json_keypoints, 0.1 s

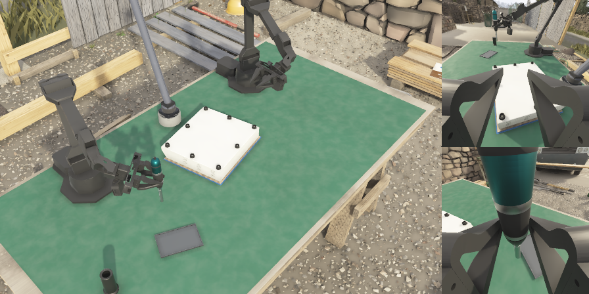R 429 -402 230, 73 59 -34, 63 -78 1, 31. L 329 186 249, -10 -97 -22, -100 10 0, 34. Camera 1256 -977 1271, -51 53 -67, 73 69 -1
{"right": {"points": [341.5, -472.6, 270.0, 413.4, -381.8, 229.5, 445.6, -421.6, 229.9]}, "left": {"points": [340.2, 302.8, 275.1, 302.1, 188.8, 249.2, 355.5, 183.6, 249.1]}}

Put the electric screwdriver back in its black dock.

{"right": {"points": [342.9, -506.5, 271.3, 426.5, -426.8, 231.1, 451.4, -466.4, 231.6]}, "left": {"points": [340.4, 302.8, 275.1, 302.3, 188.7, 249.3, 355.6, 183.6, 249.2]}}
